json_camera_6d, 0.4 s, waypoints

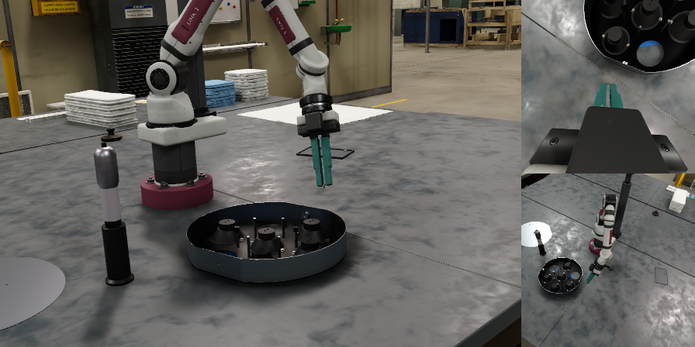R 130 14 1225, 9 99 -14, -92 13 36, 6. Camera 435, -5 -96 -27
{"arm": {"position": [0.130, 0.014, 1.225], "rotation": [-0.372, -0.097, -0.923, -0.924, 0.133, 0.358], "gripper": 0.006}}

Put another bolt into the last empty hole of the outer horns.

{"arm": {"position": [0.125, 0.029, 1.161], "rotation": [-0.801, -0.007, -0.599, -0.598, 0.061, 0.799], "gripper": 0.004}}
